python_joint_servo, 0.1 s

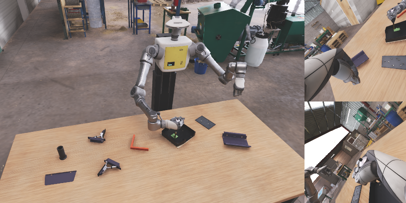R joints 36 31 -14 65 127 -69 5, 679 -144 942, -42 91 2, 91 42 3, 0, tips 22 61 117, 21 38 77, 6 37 76, -10 33 70. L joints 30 40 -1 121 52 -100 11, 613 324 1018, 0 0 -100, -90 43 0, 0, tips 19 -45 122, 20 -54 123, 7 -48 70, -11 -46 62. Torso joints 731. Base. Camera 1674 -729 1892, -77 26 -58, 29 95 4
right.servo_j([0.627, 0.550, -0.247, 1.133, 2.217, -1.209, 0.082])
right.gripper.move(0.000)
right.move_thumb(0.022, 0.061, 0.117)
right.move_index(0.021, 0.038, 0.077)
right.move_middle(0.006, 0.037, 0.076)
right.move_ring(-0.010, 0.033, 0.070)
left.servo_j([0.516, 0.701, -0.026, 2.105, 0.908, -1.747, 0.188])
left.gripper.move(0.000)
left.move_thumb(0.019, -0.045, 0.122)
left.move_index(0.020, -0.054, 0.123)
left.move_middle(0.007, -0.048, 0.070)
left.move_ring(-0.011, -0.046, 0.062)
torso.move(0.731)
base.move(0.000, 0.000, 0.000)

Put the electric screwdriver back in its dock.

right.servo_j([0.627, 0.544, -0.243, 1.117, 2.221, -1.218, 0.075])
right.move_thumb(0.024, 0.071, 0.111)
right.move_index(0.023, 0.048, 0.059)
right.move_middle(0.005, 0.048, 0.062)
right.move_ring(-0.011, 0.046, 0.058)
left.servo_j([0.517, 0.701, -0.026, 2.104, 0.908, -1.747, 0.188])
left.move_thumb(0.019, -0.049, 0.121)
left.move_index(0.021, -0.051, 0.121)
left.move_ring(-0.011, -0.046, 0.061)
